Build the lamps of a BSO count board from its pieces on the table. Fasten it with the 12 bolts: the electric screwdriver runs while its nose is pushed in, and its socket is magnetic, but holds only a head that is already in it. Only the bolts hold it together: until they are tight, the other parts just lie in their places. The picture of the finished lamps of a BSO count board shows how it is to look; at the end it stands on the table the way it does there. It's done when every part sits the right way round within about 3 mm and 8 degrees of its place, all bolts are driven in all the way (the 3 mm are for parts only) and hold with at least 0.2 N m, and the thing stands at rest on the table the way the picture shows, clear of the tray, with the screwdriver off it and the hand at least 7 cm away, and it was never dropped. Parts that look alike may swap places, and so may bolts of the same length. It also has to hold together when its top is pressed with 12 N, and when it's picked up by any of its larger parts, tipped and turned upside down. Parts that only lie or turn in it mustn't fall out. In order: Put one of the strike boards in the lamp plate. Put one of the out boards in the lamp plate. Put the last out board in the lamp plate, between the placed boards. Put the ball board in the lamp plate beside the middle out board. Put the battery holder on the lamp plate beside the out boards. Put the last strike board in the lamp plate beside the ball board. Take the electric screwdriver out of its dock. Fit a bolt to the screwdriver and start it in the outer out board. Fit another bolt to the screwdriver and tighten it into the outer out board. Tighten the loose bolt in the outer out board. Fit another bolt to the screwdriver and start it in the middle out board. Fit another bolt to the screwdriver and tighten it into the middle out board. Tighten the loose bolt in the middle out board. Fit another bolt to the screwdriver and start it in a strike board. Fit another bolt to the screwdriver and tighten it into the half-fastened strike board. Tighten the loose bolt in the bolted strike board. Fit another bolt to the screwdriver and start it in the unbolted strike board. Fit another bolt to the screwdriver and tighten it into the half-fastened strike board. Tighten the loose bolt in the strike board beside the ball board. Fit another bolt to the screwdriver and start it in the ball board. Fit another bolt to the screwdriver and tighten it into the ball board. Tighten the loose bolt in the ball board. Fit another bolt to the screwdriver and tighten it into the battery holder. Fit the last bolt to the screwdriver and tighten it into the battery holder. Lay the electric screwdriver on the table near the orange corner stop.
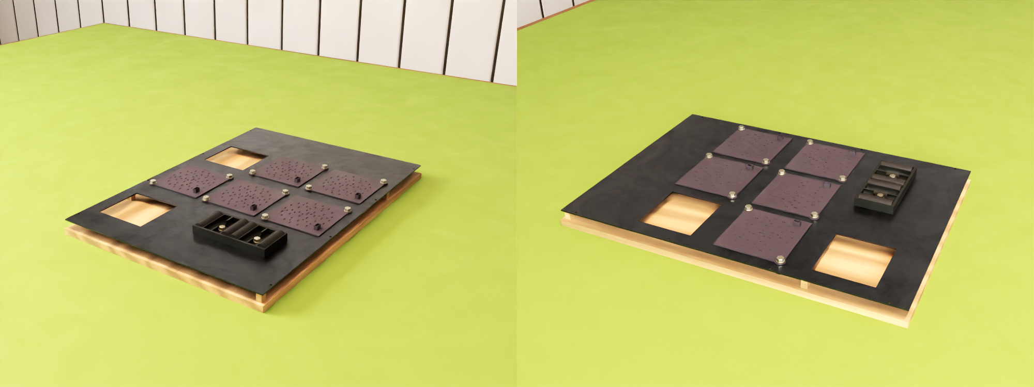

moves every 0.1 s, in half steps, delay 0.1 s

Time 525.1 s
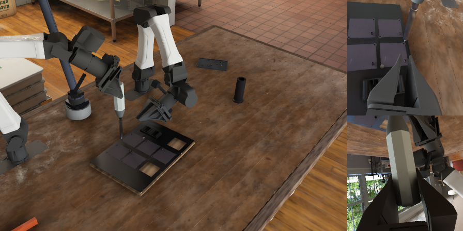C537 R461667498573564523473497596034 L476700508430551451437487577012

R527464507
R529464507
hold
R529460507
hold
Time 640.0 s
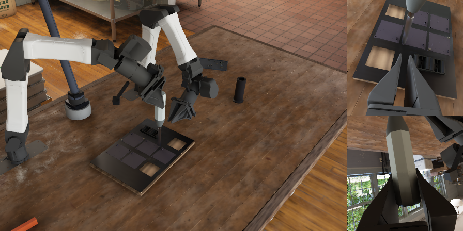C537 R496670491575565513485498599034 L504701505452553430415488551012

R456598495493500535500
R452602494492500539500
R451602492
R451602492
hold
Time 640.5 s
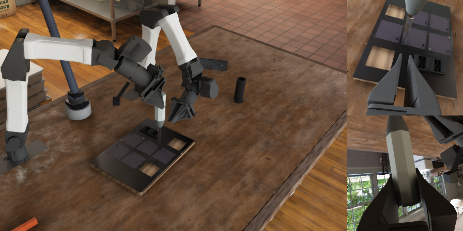C537 R496671491575565513485498599034 L504701505452553430415488551012

hold
R451600492
R451598492
R456586493495500534500
R466568495495500528500
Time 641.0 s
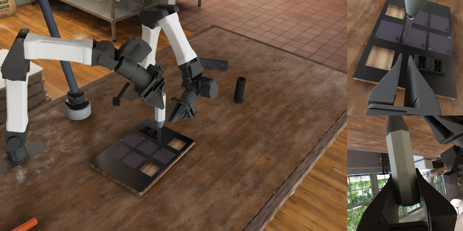C537 R496671491575565513485498599034 L504701505452553430415488551012

R480540499498500516500
R494510499499500506500
R501492502500500500500
R508480500499500496500
R510478501500500494500
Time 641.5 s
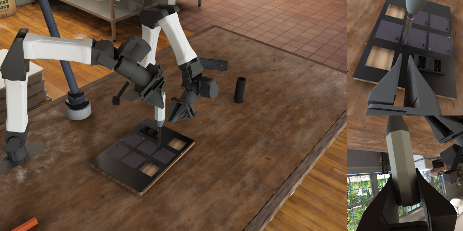C537 R496670491575564513484498599034 L504701505452553430415488551012

hold
hold
hold
hold
hold
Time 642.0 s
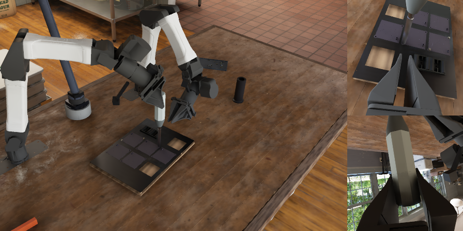C537 R496670491575564513485498599034 L504701505452553430415488551012

hold
hold
hold
hold
hold
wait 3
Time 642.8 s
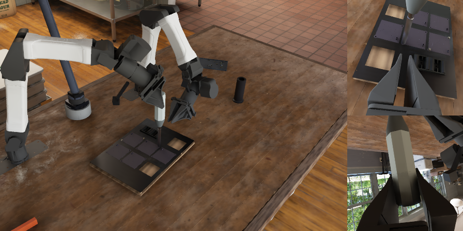C537 R496670491575564513485498599034 L504701505452553431415488551012

hold
hold
hold
hold
hold
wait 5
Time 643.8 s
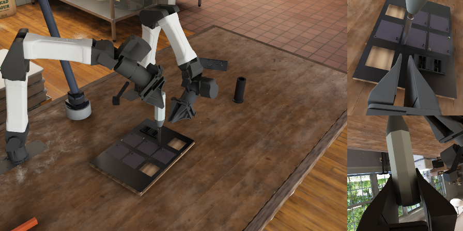C537 R496670491575564513485498599034 L504701505451553431415488551012

hold
hold
hold
hold
hold
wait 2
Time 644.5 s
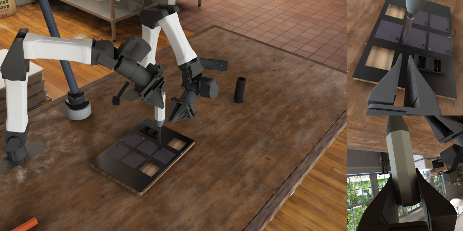C537 R496670491575564513485498599034 L504701505451553431415488551012

hold
hold
hold
hold
hold
hold
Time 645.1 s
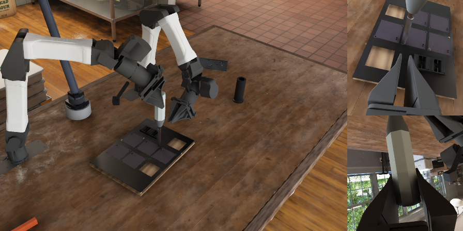C537 R496670491575564513485498599034 L504701505451553431415488551012

hold
hold
hold
hold
hold
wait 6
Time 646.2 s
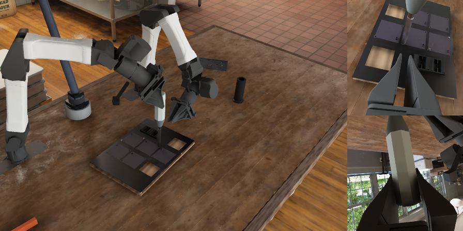C537 R496670491575564513485498599034 L504701505451553431415488551012

hold
hold
hold
hold
hold
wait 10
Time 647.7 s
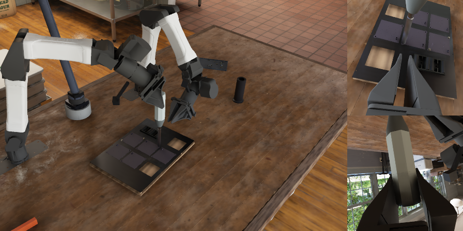C537 R496670491575564513485498599034 L504701505451553431415488551012

hold
hold
hold
hold
hold
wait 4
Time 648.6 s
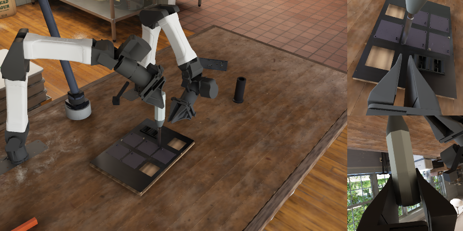C537 R496670491575564513485498599034 L504701505451553431415488551012

hold
hold
hold
hold
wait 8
R510482501
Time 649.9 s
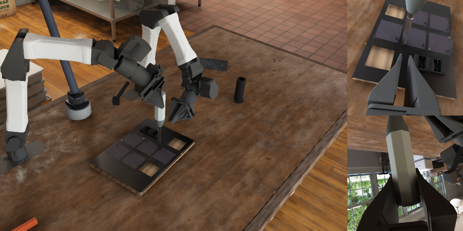C537 R496670491575564513485498599034 L504701505451553431415488551012

R509486498
R508490500501500496500
R506496500500500498500
R505500495504500501500
R505506487507502504500
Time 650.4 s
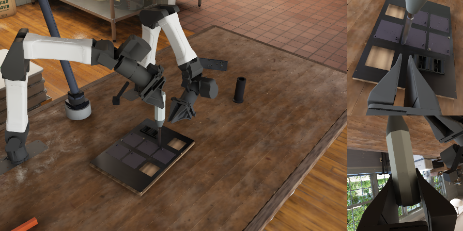C537 R496670491575564513485498599034 L504701505451553431415488551012

R504508474513502505500
R506510462521502507500
R509510449528502505500
R511512439534502505500
R515512432536504503500
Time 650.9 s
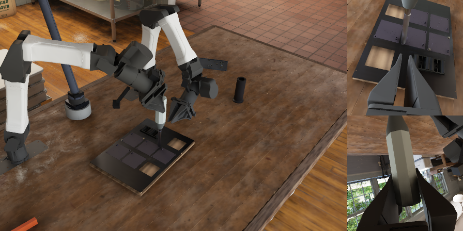C537 R497671484574563523485481597034 L504701505451553431415488551012

R519514426537504501500
R520514429533502498500
R521510433530502495500
R522500448524502494500
R520488462518500492500
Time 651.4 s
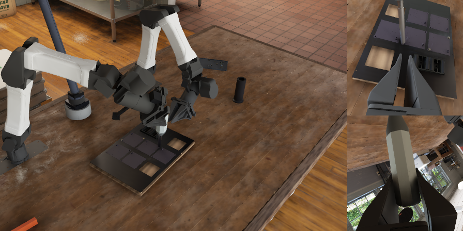C537 R498673472573556540487454588034 L504701505451553431415488551012

R519470476511498490500
R516452487508496485500
R514438495
R513426499503496482500
R516424502
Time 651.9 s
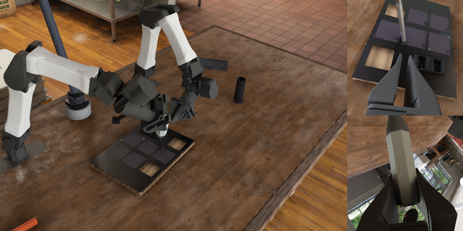C537 R498671470572555543488449585034 L504701505451553431415488551012

R516430502
R516438502
hold
hold
R514450503
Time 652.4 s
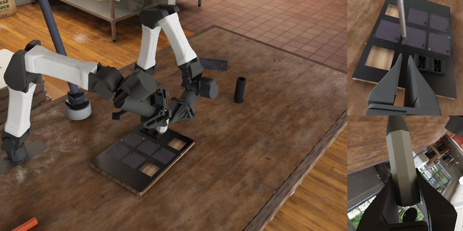C537 R498668470572554543487449585034 L504701505451553431415488551012

hold
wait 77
L498494501501498502500
L499484504504494499500
L506472518507488496500
L515466537510480492500
